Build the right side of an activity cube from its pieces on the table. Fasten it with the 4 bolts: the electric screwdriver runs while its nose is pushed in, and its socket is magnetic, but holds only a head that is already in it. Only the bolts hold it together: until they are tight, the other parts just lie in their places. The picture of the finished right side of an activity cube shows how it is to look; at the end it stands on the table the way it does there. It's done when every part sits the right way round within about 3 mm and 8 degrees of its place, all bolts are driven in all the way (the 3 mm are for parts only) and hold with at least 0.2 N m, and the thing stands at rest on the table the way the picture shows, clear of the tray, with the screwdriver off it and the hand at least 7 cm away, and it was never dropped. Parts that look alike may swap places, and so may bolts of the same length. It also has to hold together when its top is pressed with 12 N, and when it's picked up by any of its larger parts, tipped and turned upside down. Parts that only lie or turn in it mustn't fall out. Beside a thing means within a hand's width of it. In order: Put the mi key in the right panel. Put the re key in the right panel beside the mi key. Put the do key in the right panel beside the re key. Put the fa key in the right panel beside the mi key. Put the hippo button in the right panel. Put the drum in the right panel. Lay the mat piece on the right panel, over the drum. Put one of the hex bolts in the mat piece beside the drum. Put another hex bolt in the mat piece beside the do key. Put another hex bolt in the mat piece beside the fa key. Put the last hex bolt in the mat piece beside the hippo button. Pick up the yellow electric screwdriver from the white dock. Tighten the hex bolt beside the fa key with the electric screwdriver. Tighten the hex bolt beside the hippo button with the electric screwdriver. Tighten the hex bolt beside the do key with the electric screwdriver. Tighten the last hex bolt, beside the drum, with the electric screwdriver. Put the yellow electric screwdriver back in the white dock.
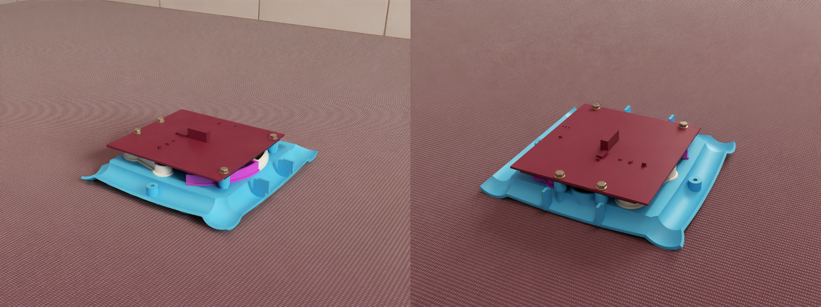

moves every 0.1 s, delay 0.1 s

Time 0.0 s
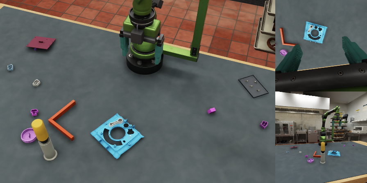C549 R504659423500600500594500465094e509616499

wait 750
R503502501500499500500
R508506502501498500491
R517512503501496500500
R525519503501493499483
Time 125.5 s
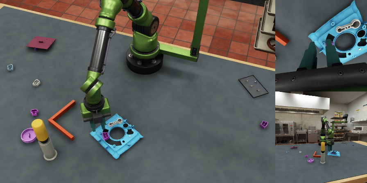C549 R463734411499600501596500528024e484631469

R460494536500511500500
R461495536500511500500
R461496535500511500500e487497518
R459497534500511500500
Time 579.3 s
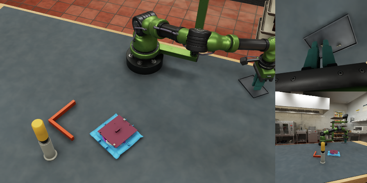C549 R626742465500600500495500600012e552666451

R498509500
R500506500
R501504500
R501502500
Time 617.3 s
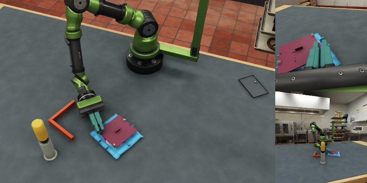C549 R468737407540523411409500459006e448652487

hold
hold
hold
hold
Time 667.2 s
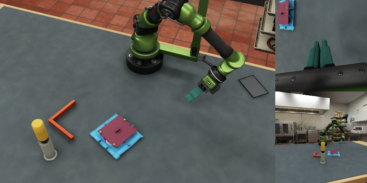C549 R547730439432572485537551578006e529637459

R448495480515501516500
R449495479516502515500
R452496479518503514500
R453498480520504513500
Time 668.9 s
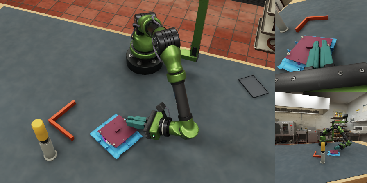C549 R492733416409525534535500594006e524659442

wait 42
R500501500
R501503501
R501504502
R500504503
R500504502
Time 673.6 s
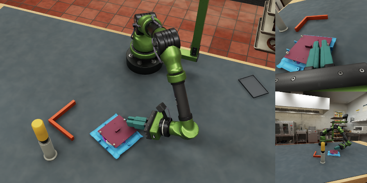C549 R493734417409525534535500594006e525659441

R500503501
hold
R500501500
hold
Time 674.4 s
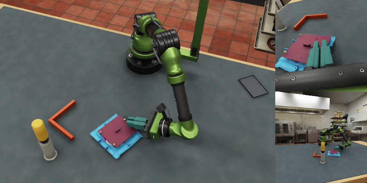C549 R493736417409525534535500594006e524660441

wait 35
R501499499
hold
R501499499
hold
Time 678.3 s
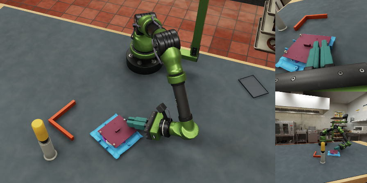C549 R493735417409525534535500594006e525660441

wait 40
R499500501
hold
hold
hold
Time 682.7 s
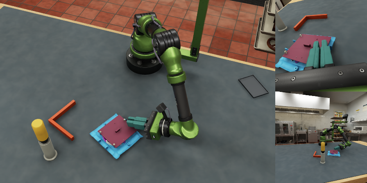C549 R493735417409525534535500594006e525660441

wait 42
R500501500
R500502500
R500503500
hold
hold
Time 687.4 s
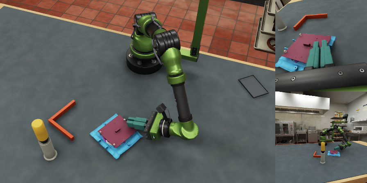C549 R493736417409525534535500594006e525660441

R500501500
R500502500
hold
hold
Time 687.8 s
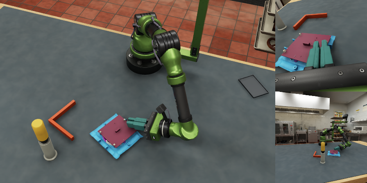C549 R493737417409525534535500594006e525661441

R500501500
hold
hold
hold
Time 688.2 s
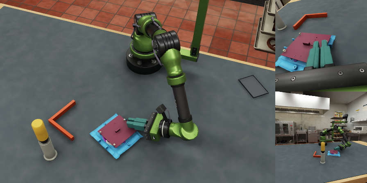C549 R493737417409525534535500594006e525661441

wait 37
R500500500500500500511
hold
hold
hold
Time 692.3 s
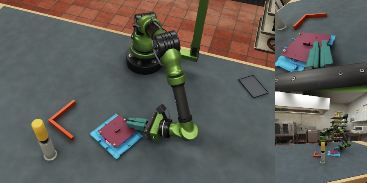C549 R493737417409525534535500594006e525661441

hold
hold
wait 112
R501498499
R501494496500500500504
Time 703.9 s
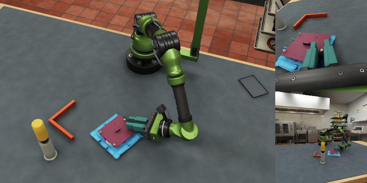C549 R493737417409525534535500594017e525661441

R497488493500499498500
R489483490500498496510e488485505
R477479487500498494500
R467476484499497493509
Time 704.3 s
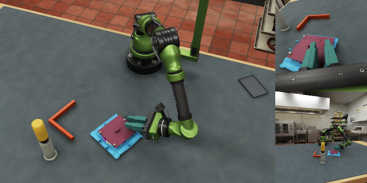C549 R491732414410528533534499594026e523657442

R460475483499496493500
R458476482499495493508
R456477480499495494500
R455478479498495494507
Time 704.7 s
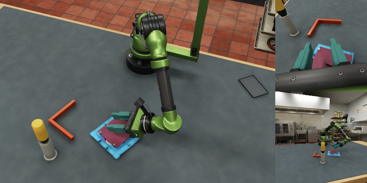C549 R475722407411537528529497596043e512648447

R454479478498494495500
R453480478498494496505e475493508
R453482479498493498500
R454483479498493499500
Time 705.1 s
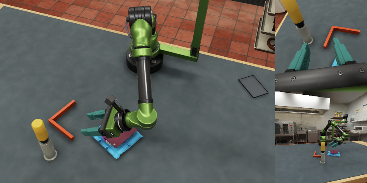C549 R455713398413545520521497598055e502643451

R460486480499494499500
R466489483499495499500
R476493488499496500500
R485496493499497500500
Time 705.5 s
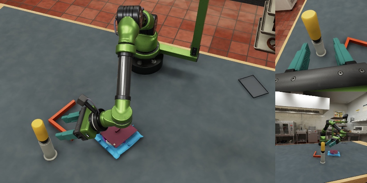C549 R438707390412547511512499599055e494644452

R493498497
hold
hold
hold
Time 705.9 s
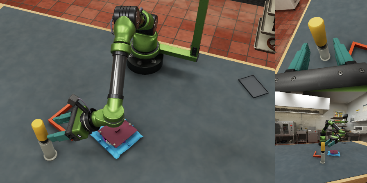C549 R433705388412547509510500600055e493644452

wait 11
R499501500
R496502499
R492505499
R485509500
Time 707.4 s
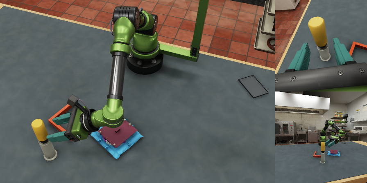C549 R432706387412547509510500600055e492644452

R478512501
R475512502
R478511501e486508499
R485508501
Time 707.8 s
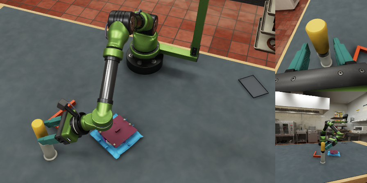C549 R423711388412547509510500600055e489647450

R492505501
hold
hold
hold
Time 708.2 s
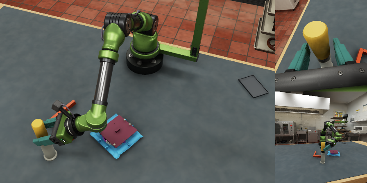C549 R420713388412547509510500600055e486649450

R500500499500500500460
R500500500500500500460
R500500500500500500460
hold
R500500500500500500460
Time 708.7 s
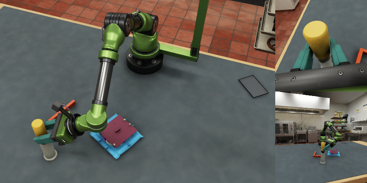C549 R420713388412547509510500600037e486649450

R500500500500500500490
R500500500500500500490
R500500500500500500490
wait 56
R500498500
R500494500
R501486500
R501478501
R501471501
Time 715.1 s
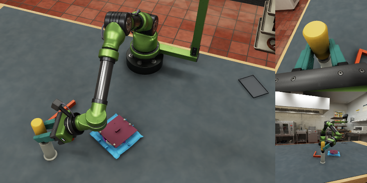C549 R420710388412547509510500600037e486648451

R500467502
R500465500
R502467499500499501500
R508472502500497501500
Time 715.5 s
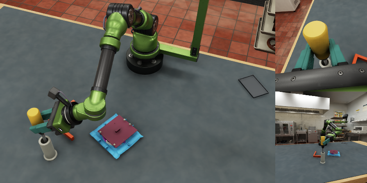C549 R420697389412547509510500600037e488643455

R515477506500495500500
R526486511500492499500e508474526
R538496516501488497500
R539501520500486499500
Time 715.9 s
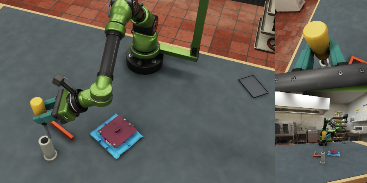C549 R427688391412547502502500600037e491634462

R542507521500485500500
R543512521501485500500
R543515521501485500500
R540516519500486500500
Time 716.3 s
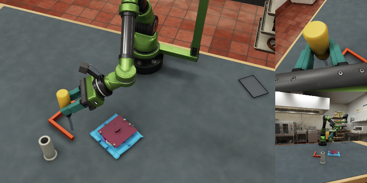C549 R445690400414547482480500598037e498623477

R536517517500488500500
R529517513500490500500
R520516509500493500500
R510513505
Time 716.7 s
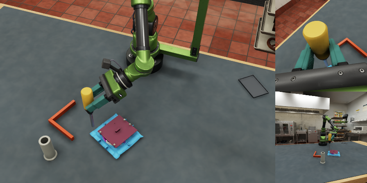C549 R460698407418547466462500592037e503619485

R503509502500499500500
hold
R500501500
hold
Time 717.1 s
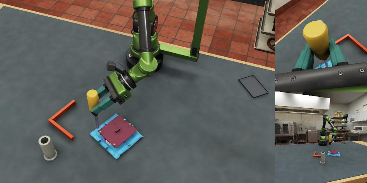C549 R463702408420547464459500591037e503620484

hold
hold
hold
hold
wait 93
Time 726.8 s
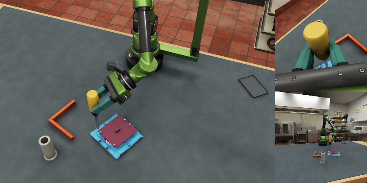C549 R463702408420547464459500591037e503620484

hold
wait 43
R501500499
R503502498
R504503496
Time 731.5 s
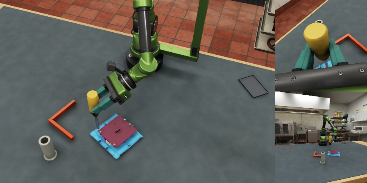C549 R463702408420547464459500591037e503620484

R504503496
R504504497
R502505498
R500504499
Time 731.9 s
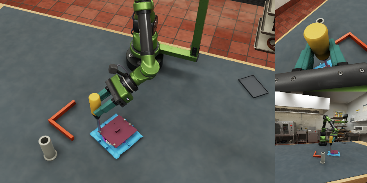C549 R464704407420547464459500591037e503621481

R500502500
hold
hold
hold
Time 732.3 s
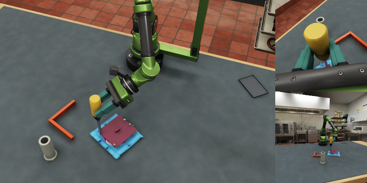C549 R464705407420547464459500591037e503621480

hold
hold
hold
hold
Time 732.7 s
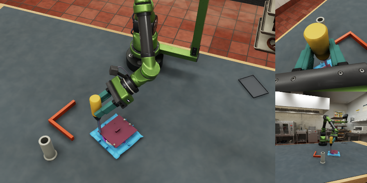C549 R465705407420547464459500591037e503621480

hold
hold
hold
hold
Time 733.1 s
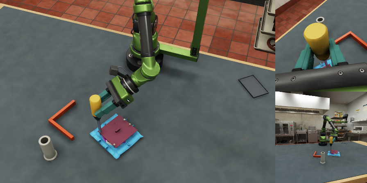C549 R465705407420547464459500591037e503621480

hold
hold
R500501500
R499504500
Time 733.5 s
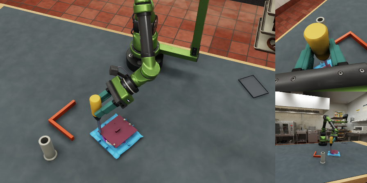C549 R465705407420547464459500591037e503621480

hold
R500503500
hold
hold
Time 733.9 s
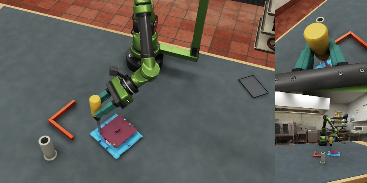C549 R464706407419547464459500591037e502622480

hold
hold
hold
hold
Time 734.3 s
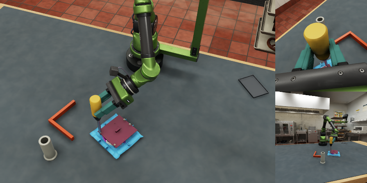C549 R465706406419547464459500591037e503622480

R499502501
hold
hold
hold
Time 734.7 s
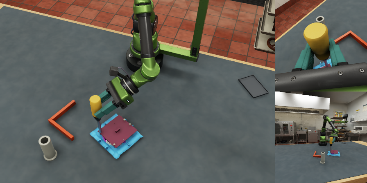C549 R465706407420547464459500591037e502622480

hold
hold
hold
hold
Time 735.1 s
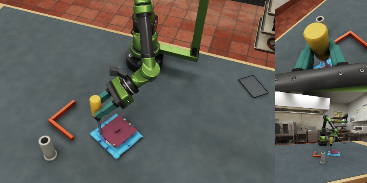C549 R465706407420547464459500591037e502622480

hold
hold
hold
R499502500
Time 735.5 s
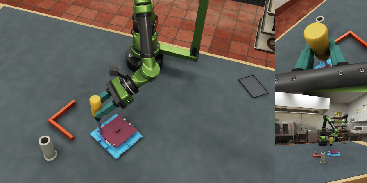C549 R465706407420547464459500591037e502622480

R499503500
hold
R500503500
hold
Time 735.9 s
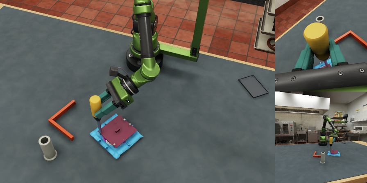C549 R464706407420547464459500591037e502622479

R499503500
R499503500
R499503500
hold
